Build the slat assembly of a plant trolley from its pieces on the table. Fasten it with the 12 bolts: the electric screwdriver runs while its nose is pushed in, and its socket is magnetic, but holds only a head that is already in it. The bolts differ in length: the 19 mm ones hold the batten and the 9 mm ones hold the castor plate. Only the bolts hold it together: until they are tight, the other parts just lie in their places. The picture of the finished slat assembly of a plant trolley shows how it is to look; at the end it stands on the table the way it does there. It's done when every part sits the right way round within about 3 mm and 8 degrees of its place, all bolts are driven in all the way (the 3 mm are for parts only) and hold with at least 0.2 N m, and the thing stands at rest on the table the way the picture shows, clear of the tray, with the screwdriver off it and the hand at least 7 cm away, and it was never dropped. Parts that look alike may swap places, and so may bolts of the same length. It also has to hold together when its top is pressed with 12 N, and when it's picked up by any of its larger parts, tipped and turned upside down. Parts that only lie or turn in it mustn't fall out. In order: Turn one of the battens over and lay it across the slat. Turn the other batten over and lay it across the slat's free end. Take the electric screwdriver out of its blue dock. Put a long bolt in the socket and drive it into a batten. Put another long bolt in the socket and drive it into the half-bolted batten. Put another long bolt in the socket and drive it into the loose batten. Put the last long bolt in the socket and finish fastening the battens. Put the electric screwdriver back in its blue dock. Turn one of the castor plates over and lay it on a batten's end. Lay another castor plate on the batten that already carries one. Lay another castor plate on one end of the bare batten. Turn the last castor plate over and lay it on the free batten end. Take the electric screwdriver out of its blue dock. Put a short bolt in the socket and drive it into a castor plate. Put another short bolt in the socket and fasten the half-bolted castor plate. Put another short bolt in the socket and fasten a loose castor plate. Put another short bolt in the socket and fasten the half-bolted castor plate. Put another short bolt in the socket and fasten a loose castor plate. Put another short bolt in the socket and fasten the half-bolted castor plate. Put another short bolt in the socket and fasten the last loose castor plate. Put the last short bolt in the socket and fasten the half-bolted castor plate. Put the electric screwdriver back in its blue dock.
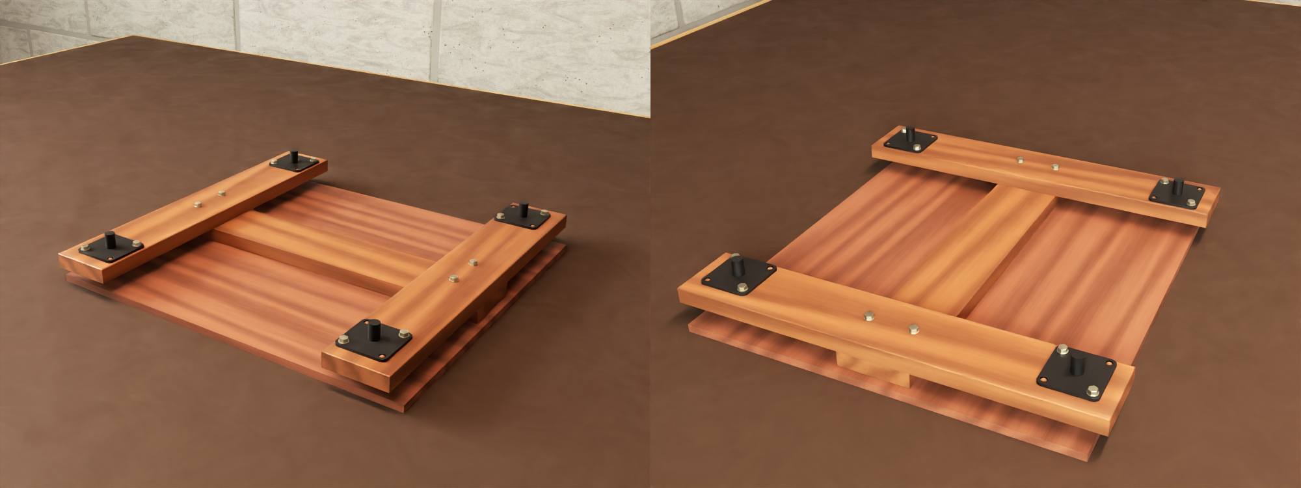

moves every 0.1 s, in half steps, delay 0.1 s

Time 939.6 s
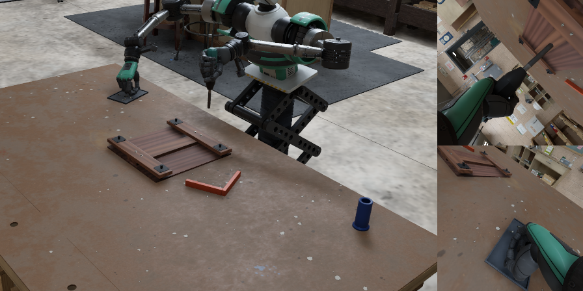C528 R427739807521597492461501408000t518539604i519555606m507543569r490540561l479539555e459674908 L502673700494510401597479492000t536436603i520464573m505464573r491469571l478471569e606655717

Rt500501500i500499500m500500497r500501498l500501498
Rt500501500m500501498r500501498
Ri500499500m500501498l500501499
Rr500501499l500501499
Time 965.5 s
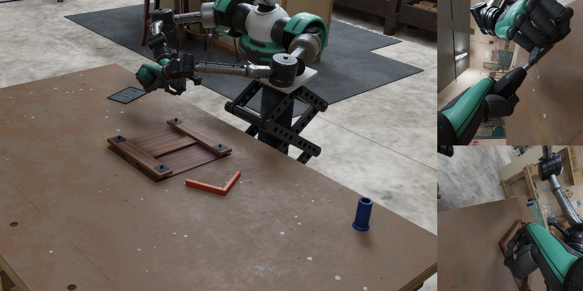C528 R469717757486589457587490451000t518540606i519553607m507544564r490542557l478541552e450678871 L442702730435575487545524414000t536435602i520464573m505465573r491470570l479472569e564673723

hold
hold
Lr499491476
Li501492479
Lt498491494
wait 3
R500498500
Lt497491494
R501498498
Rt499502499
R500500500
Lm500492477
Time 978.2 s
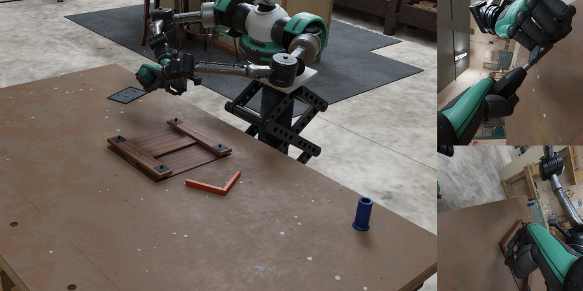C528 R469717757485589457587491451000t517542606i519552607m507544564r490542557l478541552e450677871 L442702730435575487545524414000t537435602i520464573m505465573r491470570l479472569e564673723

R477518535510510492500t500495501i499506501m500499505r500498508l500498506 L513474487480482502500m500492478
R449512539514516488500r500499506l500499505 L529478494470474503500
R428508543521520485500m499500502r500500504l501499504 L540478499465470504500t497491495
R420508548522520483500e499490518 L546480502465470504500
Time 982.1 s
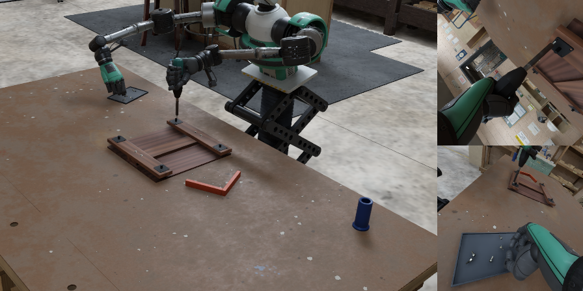C528 R415735797520597512546501411000t517537607i518558608m506544574r490540566l479539560e450678869 L470691722477510403595478476000t536435603i520464573m505466572r491470570l479473568e573654720

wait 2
L499500502
L499502502t497491494
L499504502l498487477
L502504501
hold
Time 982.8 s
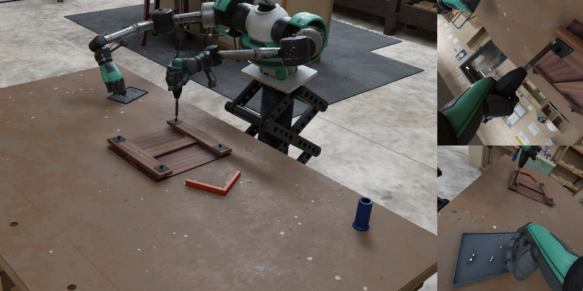C528 R415735797520597512546501411000t517537607i518558608m506544574r490540566l479539560e450678869 L470691722477510403595478476000t536435602i520464573m505466572r491470570l479472568e572655720

hold
hold
hold
hold
Ll499487477
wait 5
L503496499l498487477
hold
hold
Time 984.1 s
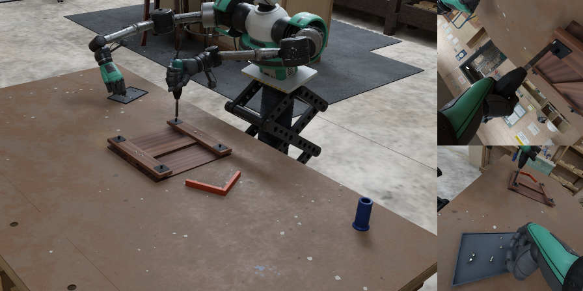C528 R415735797520597512546501411000t517537607i518558608m506544574r490540566l479539560e450678869 L470692722477510403595478476000t536435602i520464573m505466572r491470570l479472568e572655720

Lt498491494
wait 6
L502500501
L502502501
L502502501
L502500501
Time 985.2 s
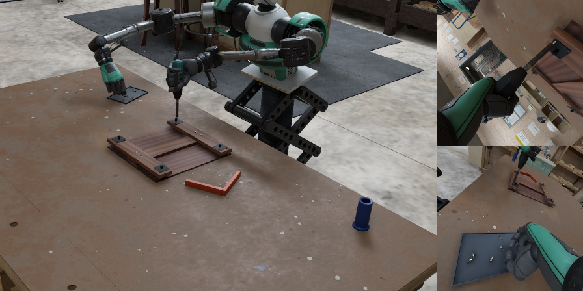C528 R415735797520597512546501411000t517537607i518558608m506544574r490540566l479539560e450678869 L471692722477510403595478476000t537435602i520464573m505466572r491470570l479472568e572655720

hold
hold
hold
hold
Lt497491495
hold
hold
Lt497491494
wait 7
Ll499487477
Ll498487477
Lm499491478
hold
hold
hold
hold
hold
L502502501
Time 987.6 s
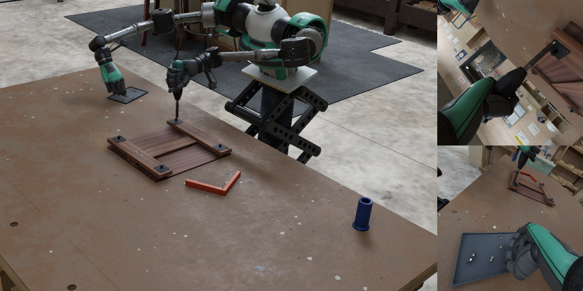C528 R415735797520597512546501411000t517537607i518558608m506544574r490540566l479539560e450678869 L471693721477510403595478476000t536435602i520464573m505466572r491470570l479472568e572655720

L502508501m500491478
L500512500
L500512500
L502512501l499487477
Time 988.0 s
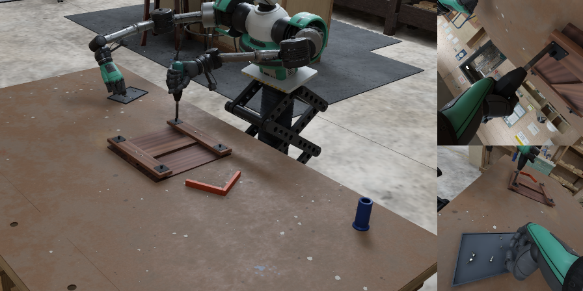C528 R415735797520597512546501411000t517537607i518558608m506544574r490540566l479539560e450678869 L471694721477510403595478476000t536435602i520464573m505466572r491470570l479473568e572656720

hold
hold
hold
hold
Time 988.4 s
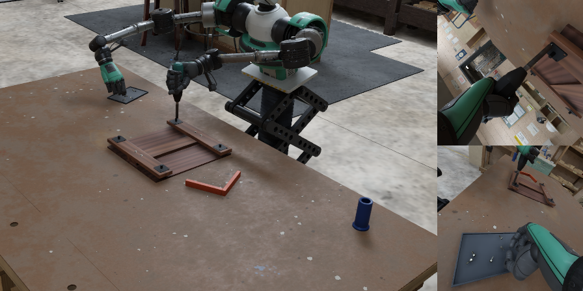C528 R415735797520597512546501411000t517537607i518558608m506544574r490540566l479539560e450678869 L471694721477510403595479476000t536435602i520464573m505466572r491470570l479472568e572657720

hold
Le510560492
Li502492479l498487477
L503510499
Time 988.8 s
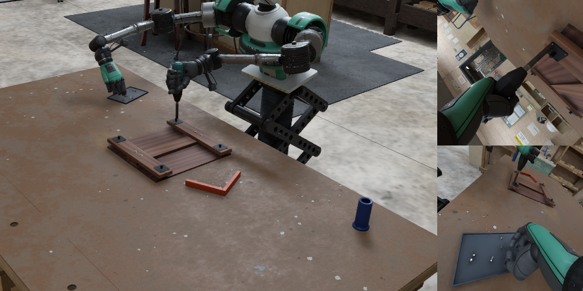C528 R415735797520597512546501411000t517537607i518558608m506544574r490540566l479539560e450678869 L471695721478510403595478476000t536435602i520464573m505466572r491471570l479472568e573661719

hold
hold
L501508503
L501510503
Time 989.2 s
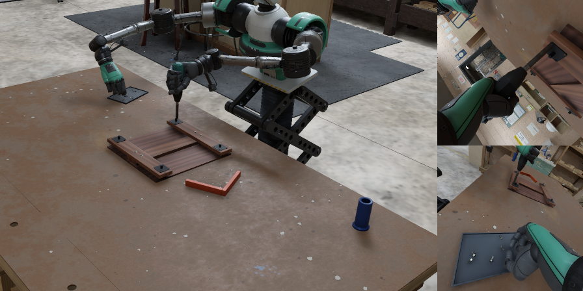C528 R415735797520597512546501411000t517537607i518558608m506544574r490540566l479539560e450678869 L471695721478510403595479476000t536435602i520464573m505466572r491471570l479473568e574664719

hold
hold
hold
L501510503
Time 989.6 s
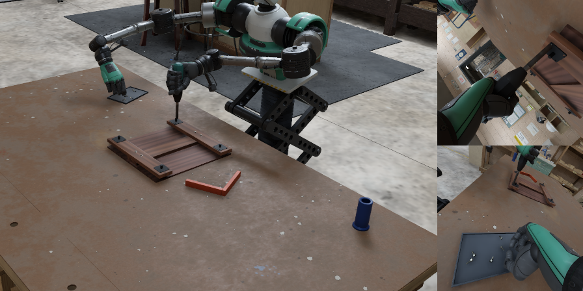C528 R415735797520597512546501411000t517537607i518558608m506544574r490540566l479539560e450678869 L471695721478510403595479476000t536435602i520464573m505466572r491471570l479473568e574664719

hold
hold
hold
hold
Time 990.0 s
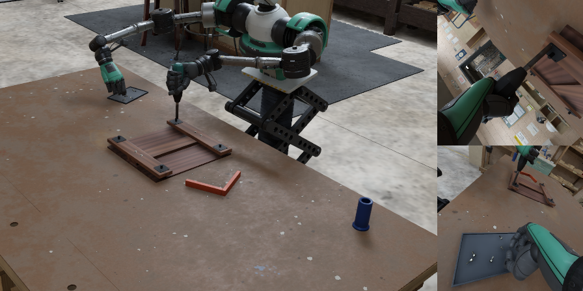C528 R416735797520597512546501411000t517537607i518558608m506544574r490540566l479539560e450678869 L471695721478510403595479476000t536435602i520464573m505466572r491471570l479473568e574664719

L501510503
Li501492479
hold
hold
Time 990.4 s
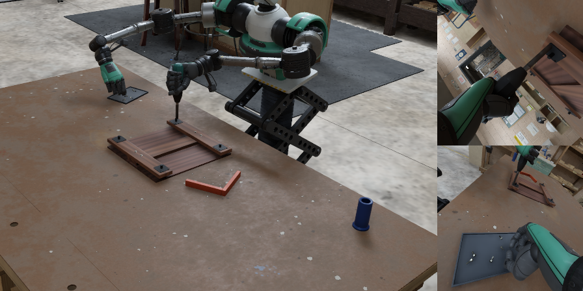C528 R416735797520597512546501411000t517537607i518558608m506544574r490540566l479539560e450678869 L471695721478510403595479476000t536435602i520464573m505466572r491471570l479473568e574664719

L501510503
hold
hold
hold
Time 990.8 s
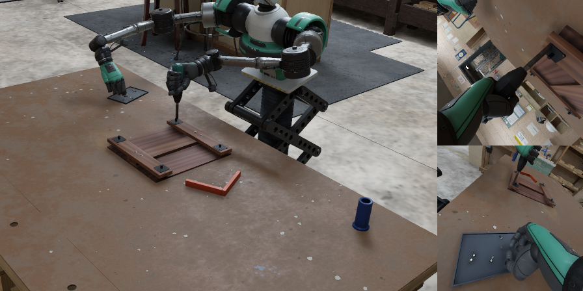C528 R416735797520597512546501411000t517537607i518558608m506544574r490540566l479539560e450678869 L471695721478510403595479476000t536435602i520464573m505466572r491471570l479473568e574664719

L501510503
hold
hold
hold
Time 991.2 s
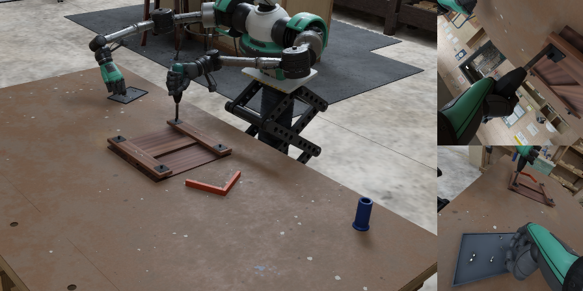C528 R416735797520597512546501411000t517537607i518558608m506544574r490540566l479539560e450678869 L471695721478510403595479476000t536435602i520464573m505466572r491471570l479473568e574664719

R502500501 L501510503
R510506503
R516512508
R515516507
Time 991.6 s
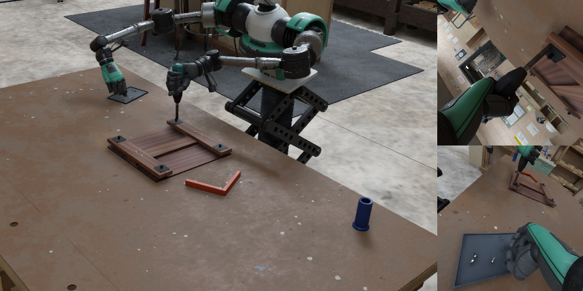C528 R416735797520597512546501411000t517537607i518558608m506544574r490540566l479539560e450678870 L471696721478510403595479476000t536435602i520464573m505466572r491471570l479473568e574664719

R508516502 Ll499487478
R502516501 L501510503
R500514500
Lt498491494
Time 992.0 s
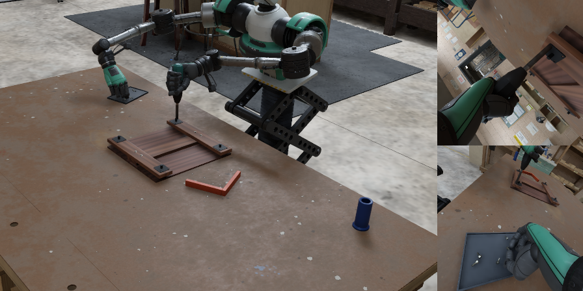C528 R418739798520597512546501411000t517537606i518558608m506544574r490540566l479539560e450679872 L471696721478510403595479476000t536435602i520464573m505466572r491471570l479472568e573664719

R500506500 Li502492479
Rt500499500i500499500
Rt500502499i500497499m500500498r500500498l500501499 L501512503
Rm500500497r500500497l500500497
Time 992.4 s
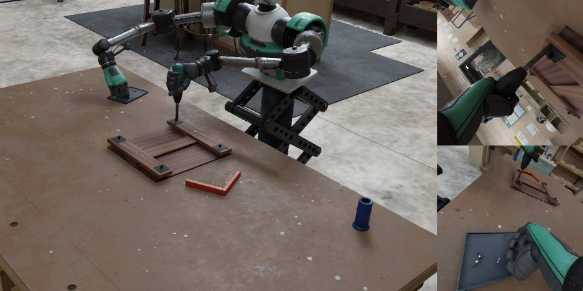C528 R418739798520597511546501411000t517537606i518558607m506544574r490540566l479539560e450680872 L471696721478510403595479476000t537435602i520464573m505466572r491471570l479472568e573665719

Rt500503499i500497499m500500497r500500497
Rm500500497r500500497l500500497
R498504499i500498500m500500497r500500497
Rt500501500m500500497r500500497l501501498 Lm500491478
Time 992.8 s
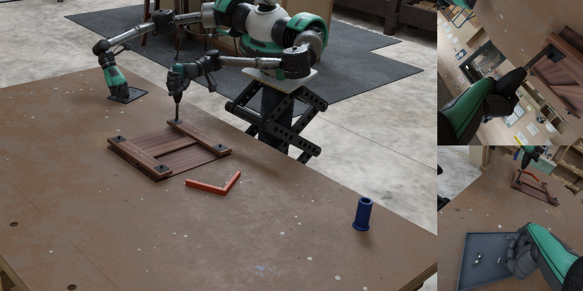C528 R418739798520597512546501411000t518540605i519554606m506544570r490540562l479539556e450680872 L471696721478510403595479476000t537435602i520464573m505466572r491471570l479472568e574665719

Rt500501500m500500497r500500497l501501498
Rt500502500i500499500m500500497l500501498
Rm500500497r500501498
Ri500498500m500501498l500501499 Lr500490477
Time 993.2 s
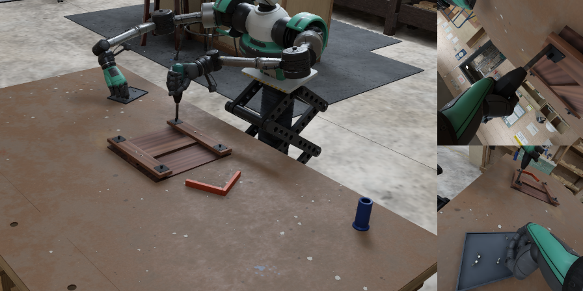C528 R418739798520597512546501411000t518540605i519554606m507544566r490540559l479540553e450680872 L471696721478510403595479476000t537435602i520464573m506466572r491471570l479472568e574665719

Rl500501499
Rr499501499
Rt500503499 Li501492479
hold
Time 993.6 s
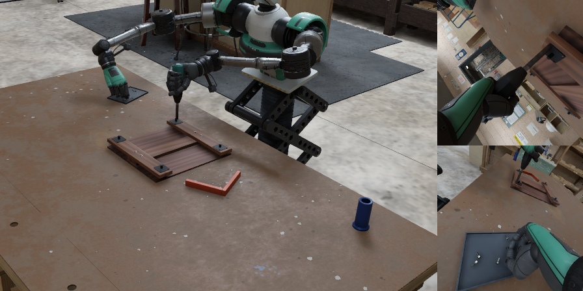C528 R418739798520597511546501411000t518540605i519553607m507545565r490542558l479541552e450680872 L471696721478510403595479476000t537435602i520464572m506466572r492471570l479472568e574665719

Ll498487478
Lr499490477
hold
hold
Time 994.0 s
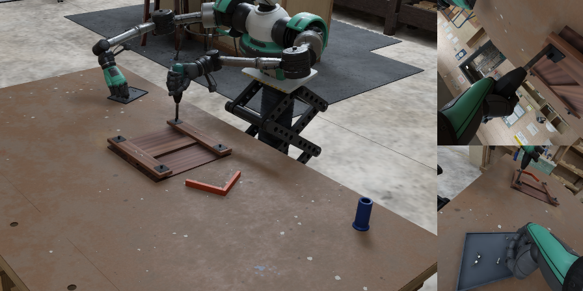C528 R418739798520597511546501411000t518540605i519553607m507545565r490542558l478541552e450680872 L471696721478510403595479476000t537435602i520464573m506466572r491471570l479472568e574665719

L499510502
R499498502 L498508499504502498500t497491495
R499490502 L498506496507502497500
R497476501i501497499 L499504495508500498500
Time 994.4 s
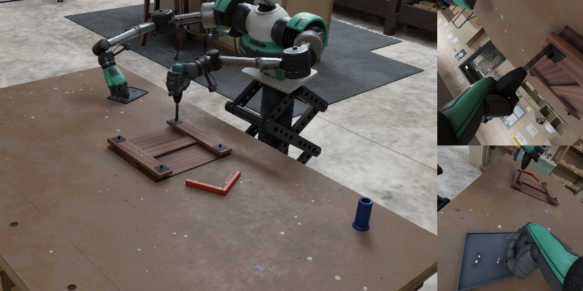C528 R418739798520597512546501411000t517540605i519554607m507545565r490542558l478541552e450680872 L470696721477512403594479475000t537435602i520464573m506466572r491471570l479472568e574664719

R498468499 L499502495508500498500m500491479
R500466500 L499506490511500497500r498490477
R500472500i500497498 L499508486514500497500
R500484500t501503499 L500510481517500499500
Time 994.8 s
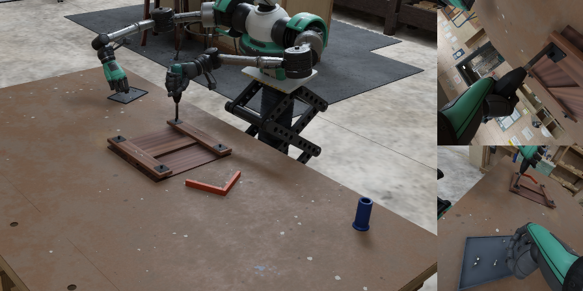C528 R418732798520597512546501411000t517540605i520553608m507545565r490542558l478541552e450678873 L470696718478519404594479474000t537435603i520464573m506466572r491471570l479472568e575664718

R501494498 L500508481518500497500
L498508480518502497500
L497508482518502497500t497491494l498487477
L499508483516500496500
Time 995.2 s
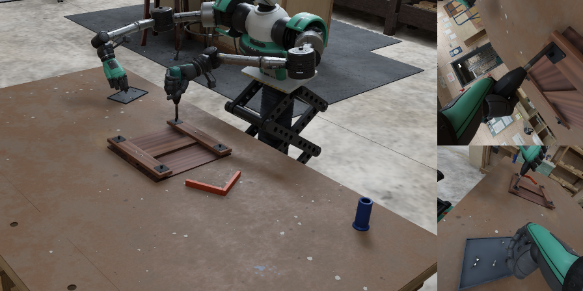C528 R418731798520597512546501411000t518540606i519553607m507545565r490542558l478541552e450677873 L470698715478529407594481472000t537435603i520464572m506466572r491471570l479472568e578664718

L498506485516500496500l499487477
L498504485516500496500t497491494r499490477
L498502487515502498500
L500498488515500498500
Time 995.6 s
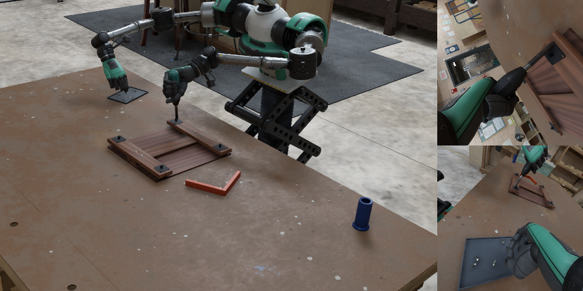C528 R418731798520597512546501411000t518540606i519553607m507545565r490542558l478541552e450677873 L469701711479541411593482470000t536435602i520464572m506466572r491471570l479472568e579664717

L501494487515500498500l498487477e507488500
L500488488515500498500
L500484488514500499500m499491479
hold
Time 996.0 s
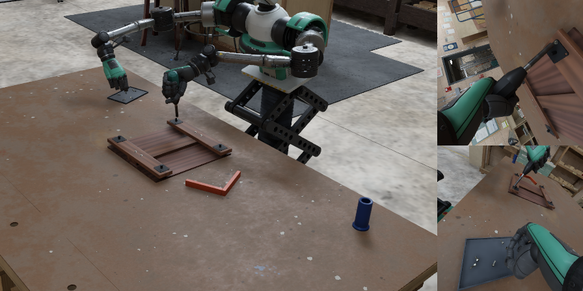C528 R418731798520597512546501411000t518540606i519553607m507545565r490542558l478541552e450677873 L469700708479549415593483468000t536435602i520464572m506466572r491471570l479472568e581663717

L499494497505500499500
hold
hold
hold
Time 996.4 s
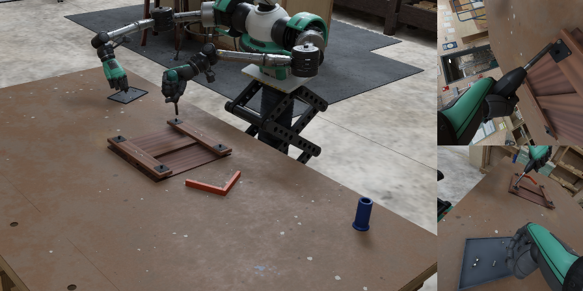C528 R418731798520597512546501411000t518540606i519553607m507545565r490542558l478541552e450677873 L468700707480551416593484468000t536435602i520464572m505466572r491471570l479472568e581662717

hold
hold
Ri501496498
Rt500503499 L502498501m500491479
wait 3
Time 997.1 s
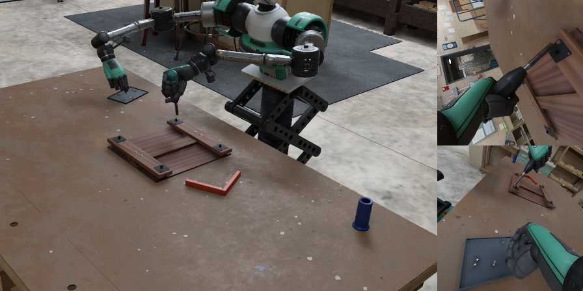C528 R418731798520597512546501411000t518540606i519553608m507545565r490542558l478541552e450677873 L468700708480551416593484467000t536435602i520464572m505466572r491471570l479472568e581662717

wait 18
Lt498491495
hold
hold
hold
hold
hold
hold
hold
hold
Lt497491493
hold
hold
hold
hold
hold
Lt497492495
hold
Lt497492496
hold
R504492498500504500500 L501488503503500502500
R509482493501508498500 L501474503506500501500
R513470489502514497500 L500476504517498506500
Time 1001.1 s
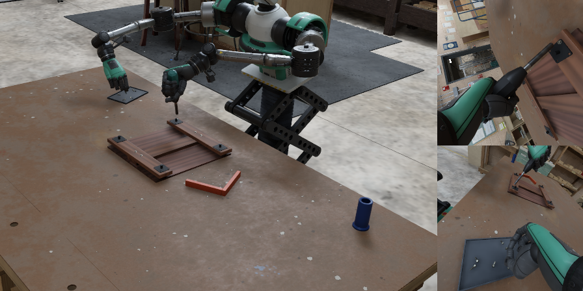C528 R418730797520597512545501410000t518540606i519553608m507545565r490542558l478541552e450677873 L468699708479552417593485467000t537435602i520464572m506466572r491471570l479472568e581662717

R515460486501518494500 L499494506535494512500
R516456484502522492500 L498512508546492516500
R518456485505522491500e498480515 L494516506550492518500
R521456485505522491500 L493518508548492517500e514516497
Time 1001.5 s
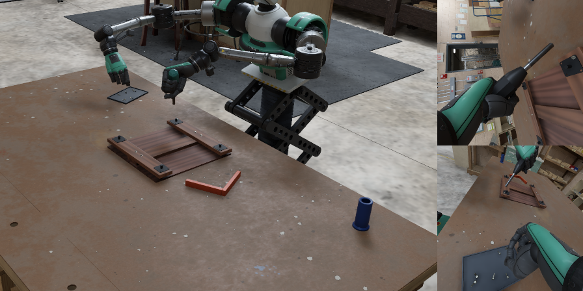C528 R422722794526596510532502405000t518540606i519553608m507545565r490542558l478541552e450675876 L468699709477568431595501469000t537435602i520464572m506466572r491471570l479472568e583663717

R519452484502522492500 L494518506546492516500
R520452482502522492500 L494516506538494514500
R519454484502522492500 L498512503529496510500
R519456484502522492500 L501504503517498506500
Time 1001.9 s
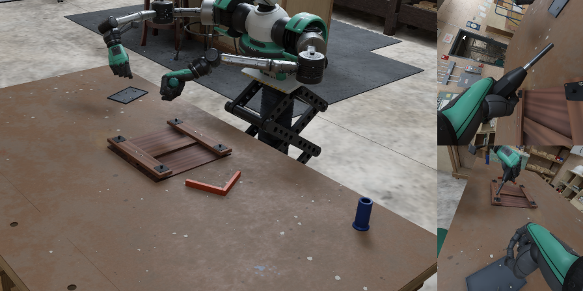C528 R426713790533594508517503401000t518540606i519553608m507545565r490542558l478541552e449671879 L466704711471583452595520478000t536435602i520464572m506466572r491471570l479472568e586667716

R519456481502522492500 L502500501508498502500r499490477
R520458482505522491500
R523460486505522491500 L501496503t497491494
R522460487502522492500e502478513
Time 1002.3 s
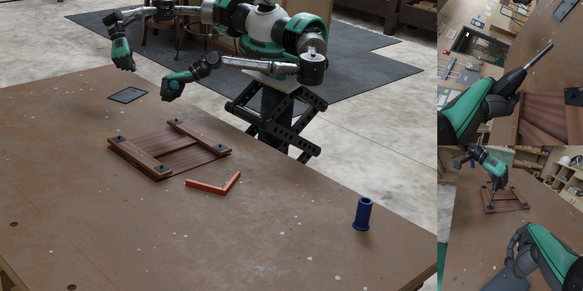C528 R430704786540592505501506400000t518540606i519553608m507545565r490542558l478541552e449668880 L466705711470585456595523480000t536435602i520464572m506466572r491471570l479472568e587668716

R520460486502522492500 Lm499490480
R518464485504522493500
R519470484504522493500t501502499
R520474482502522492500
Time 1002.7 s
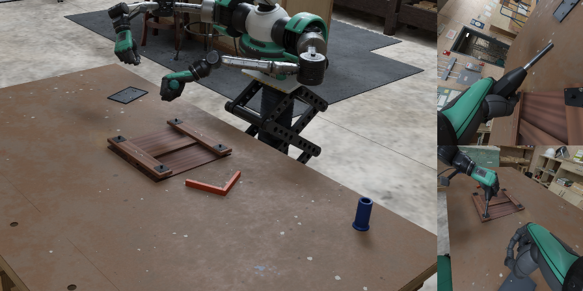C528 R435696783545589501485509402000t518540606i519553608m507545565r490542558l478541552e450664882 L466705711470585456595523480000t536435602i520464572m505466572r491471570l479472568e587668716

R522478483502522492500
R525484482504522493500
R523490481504522493500t500503499
R522492483502522492500
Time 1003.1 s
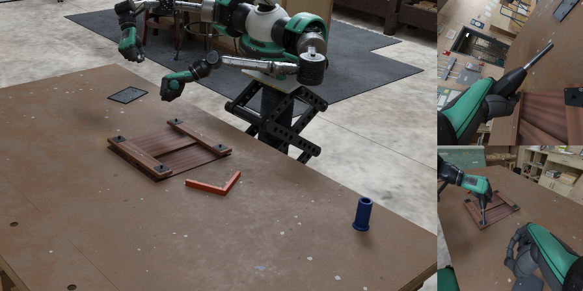C528 R439692779550587495470512406000t518540606i519553608m507545565r490542558l478541552e450662883 L466705711470585456595523480000t536435602i520464572m505466572r491471570l479472568e587668716

R521496485501522491500i500496497
R520502486499522490500
R518506485498522492500
R518510485500522493500
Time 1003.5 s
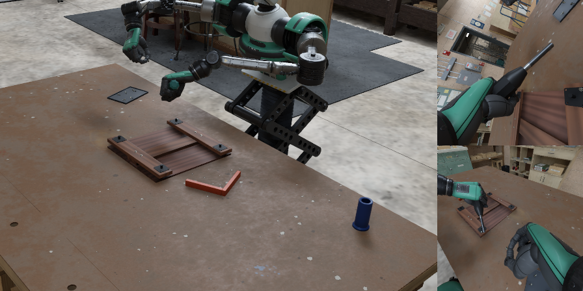C528 R444692775554583487456515412000t518540606i519553608m507545565r490542558l478541552e450662884 L466705711470585456595523480000t536435602i520464572m505466572r491471570l479472568e587668716

R518512485501522491500 Lm500491480
R521514485501522491500
R523516486500522493500e501494505 Lt498491495
R523518486498522492500
